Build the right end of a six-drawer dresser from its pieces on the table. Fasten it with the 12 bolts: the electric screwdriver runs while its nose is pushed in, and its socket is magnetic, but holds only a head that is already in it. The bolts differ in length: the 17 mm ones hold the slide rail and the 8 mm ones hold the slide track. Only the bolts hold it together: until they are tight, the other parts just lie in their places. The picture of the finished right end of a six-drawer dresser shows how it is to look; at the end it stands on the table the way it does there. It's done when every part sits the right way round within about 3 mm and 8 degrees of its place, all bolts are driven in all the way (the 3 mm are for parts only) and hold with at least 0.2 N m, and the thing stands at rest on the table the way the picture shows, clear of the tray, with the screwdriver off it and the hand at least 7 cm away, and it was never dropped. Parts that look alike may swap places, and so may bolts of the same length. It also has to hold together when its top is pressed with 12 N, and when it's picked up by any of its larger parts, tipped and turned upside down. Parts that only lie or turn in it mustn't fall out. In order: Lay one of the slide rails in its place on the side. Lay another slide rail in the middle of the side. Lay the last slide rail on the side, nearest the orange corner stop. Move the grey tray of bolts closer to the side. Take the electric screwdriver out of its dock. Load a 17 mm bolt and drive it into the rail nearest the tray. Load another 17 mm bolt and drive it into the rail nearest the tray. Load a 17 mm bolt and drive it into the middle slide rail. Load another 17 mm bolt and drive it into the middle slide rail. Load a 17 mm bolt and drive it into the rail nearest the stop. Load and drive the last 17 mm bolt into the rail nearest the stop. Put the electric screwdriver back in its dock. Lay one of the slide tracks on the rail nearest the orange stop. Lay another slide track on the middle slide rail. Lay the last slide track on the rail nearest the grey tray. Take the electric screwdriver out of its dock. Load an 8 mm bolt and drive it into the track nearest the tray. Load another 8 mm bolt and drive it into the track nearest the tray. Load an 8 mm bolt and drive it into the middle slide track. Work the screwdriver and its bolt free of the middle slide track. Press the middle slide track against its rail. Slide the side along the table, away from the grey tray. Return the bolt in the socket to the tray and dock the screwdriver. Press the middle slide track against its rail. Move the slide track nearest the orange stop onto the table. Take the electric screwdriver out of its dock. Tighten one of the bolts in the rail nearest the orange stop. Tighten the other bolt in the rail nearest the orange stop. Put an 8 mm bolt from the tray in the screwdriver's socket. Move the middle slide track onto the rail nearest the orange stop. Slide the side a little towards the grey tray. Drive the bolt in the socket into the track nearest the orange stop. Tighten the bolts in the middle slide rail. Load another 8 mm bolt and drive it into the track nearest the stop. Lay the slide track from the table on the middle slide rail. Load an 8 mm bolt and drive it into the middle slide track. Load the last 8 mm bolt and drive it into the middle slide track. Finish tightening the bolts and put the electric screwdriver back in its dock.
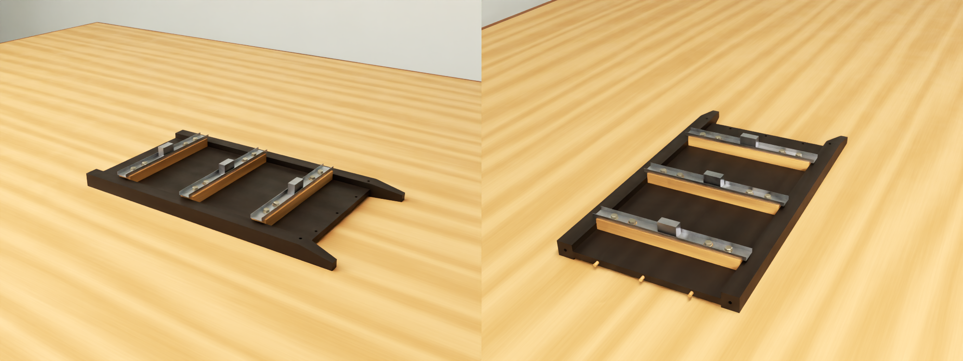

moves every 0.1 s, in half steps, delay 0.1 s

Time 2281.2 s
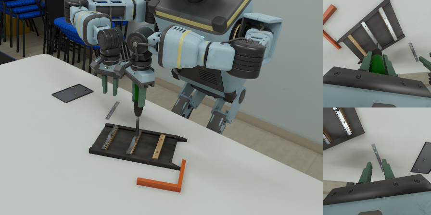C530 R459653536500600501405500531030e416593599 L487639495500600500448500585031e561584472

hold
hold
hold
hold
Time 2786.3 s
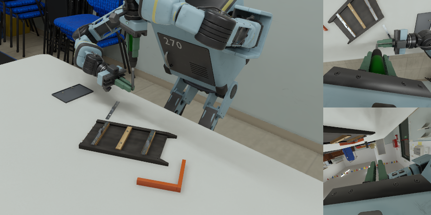C530 R479645535578514439562499578008e416636643 L479611533500600500448500585031e540569488

R437488552490492543540 L505502494
R433494554486484567540e469416542 L513508477e522500486
R436500555483474579529 L524516456
R441504554484468584500 L535524440
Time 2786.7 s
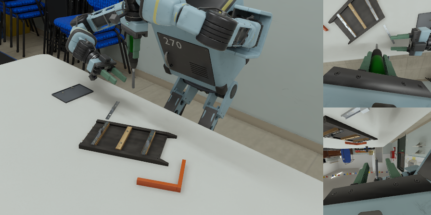C530 R466643546574533442553523581055e411623653 L480612531500600500448501585031e542570487

R441506554487462581500 L542530430
R439504555491454580500 L544532423
R437502556495448578500 L544534420
R437500556499442574500 L543534418e572522475
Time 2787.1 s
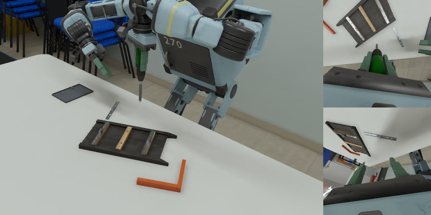C530 R453644557557569455505551586070e407610658 L488618516500600500448500585031e555575480

R436500558504438568500 L539532429
R434500559509436564500 L531530448
R435500560515432559500 L521532466
R439494558520432555500 L513528477
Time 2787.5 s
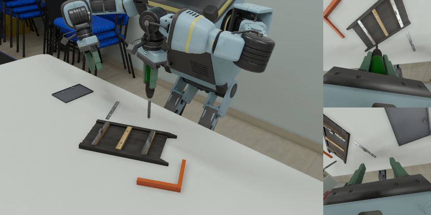C530 R439644570530592476444537574070e406603658 L496626502500600500448500585031e568580475

R447494549522440544500 L508528484
R458494538520454532500 L502524493
R476496524515470519500 L499516498
R490500510506486508500
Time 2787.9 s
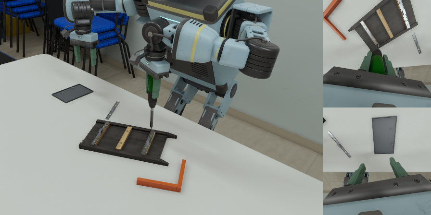C530 R427642580504600497411504545070e405601655 L498632498500600500448500585031e571584474

L500500500
R501500502
hold
hold
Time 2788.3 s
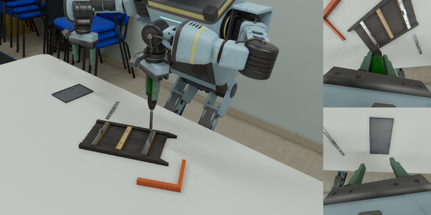C530 R426642582500600500408500540070e405601655 L498633498500600500448500585031e571584474

hold
hold
hold
hold
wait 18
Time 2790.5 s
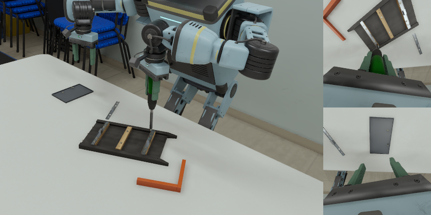C530 R426642582500600500408500540070e405601655 L498633498500600500448500585031e571584474

hold
hold
hold
hold
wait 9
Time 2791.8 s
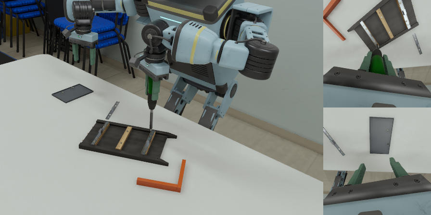C530 R426642582500600500408500540070e405601655 L498633498500600500448500585031e571584474

hold
hold
hold
hold
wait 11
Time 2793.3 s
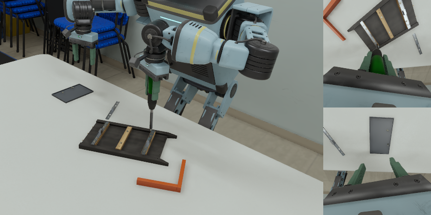C530 R426642582500600500408500540070e405601655 L498633498500600500448500585031e571584474

hold
hold
hold
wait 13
L506504505
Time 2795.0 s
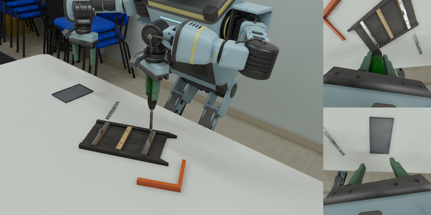C530 R426642582500600500408500540070e405601655 L498633498500600500448500585031e571584474

L513508510
L512510509
R500500500 L505510504
L500508500
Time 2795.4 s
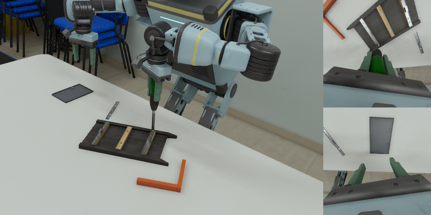C530 R426642582500600500408500540070e405601655 L500635499500600500448500585031e572585474

L497504500
hold
hold
L501500502
hold
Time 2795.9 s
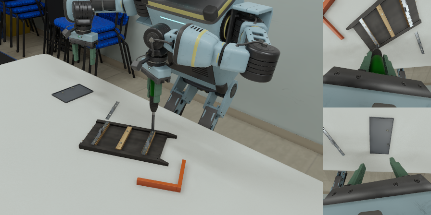C530 R426642582500600500408500540070e405601655 L500636499500600500448501585031e572586474

hold
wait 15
L499498498
hold
hold
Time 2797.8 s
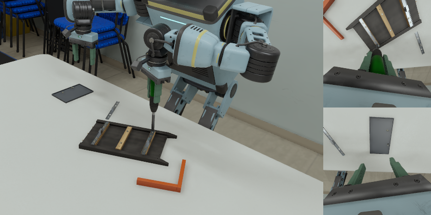C530 R426642582500600500408500540070e405601655 L500636499500600500448500585031e572586474

L500500500
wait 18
L500500500
L500502500
L500504500
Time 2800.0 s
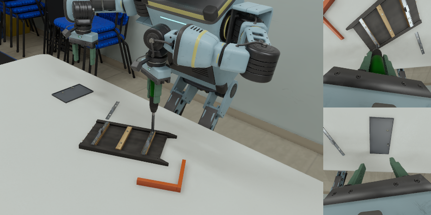C530 R426642582500600500408500540070e405601655 L500637499500600500448500585031e572586474

L501504502
hold
hold
hold
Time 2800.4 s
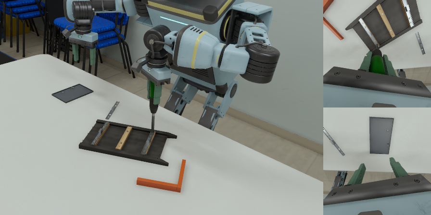C530 R426642582500600500408500540070e405601655 L500638499500600500448501585031e572587474

hold
hold
hold
hold
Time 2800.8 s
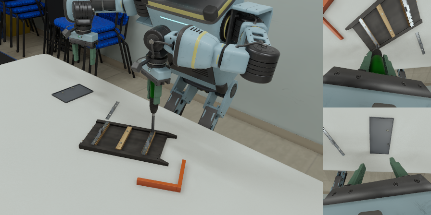C530 R426642582500600500408500540070e405601655 L500638499500600500448501585031e572587474

hold
hold
hold
hold
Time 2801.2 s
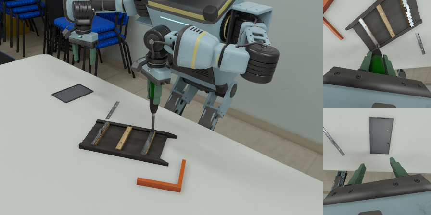C530 R426642582500600500408500540070e405601655 L500638499500600500448501585031e572587474

hold
hold
hold
hold
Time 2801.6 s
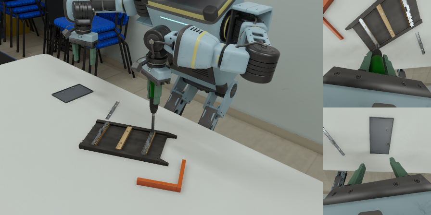C530 R426642582500600500408500540070e405601655 L500638499500600500448501585031e572587474

hold
hold
hold
hold
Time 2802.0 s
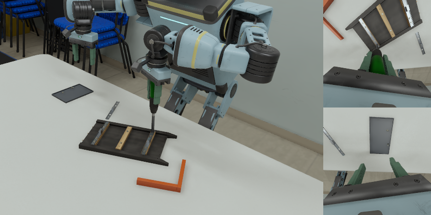C530 R426642582500600500408500540070e405601655 L500638499500600500448501585031e572587474

hold
hold
L500500500
L500502500
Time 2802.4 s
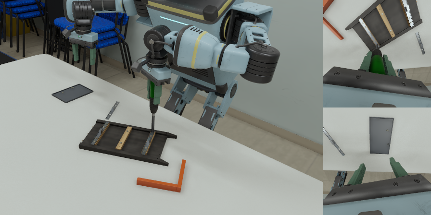C530 R426642582500600500408500540070e405601655 L500638499500600500448501585031e572587474

L500504500
L500506500
hold
hold
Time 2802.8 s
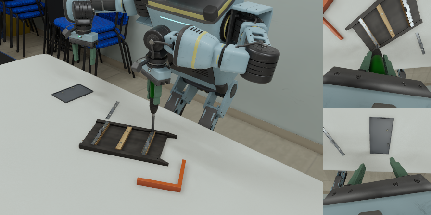C530 R426642582500600500408500540070e405601655 L500638499500600500448501585031e572587474

hold
hold
hold
hold
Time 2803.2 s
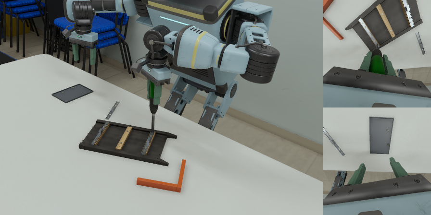C530 R426642582500600500408500540070e405601655 L500638499500600500448501585031e572587474

hold
hold
hold
hold
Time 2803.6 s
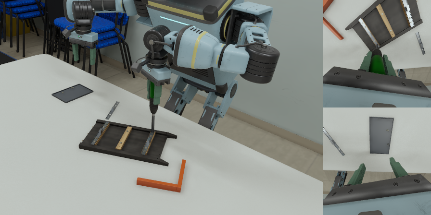C530 R426642582500600500408500540070e405601655 L500638499500600500448501585031e572587474

hold
hold
hold
hold
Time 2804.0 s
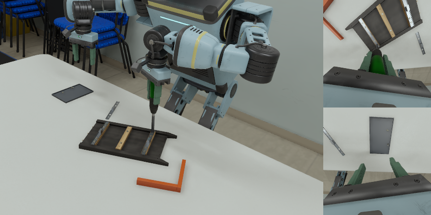C530 R426642582500600500408500540070e405601655 L500638499500600500448501585031e572587474

hold
hold
hold
hold
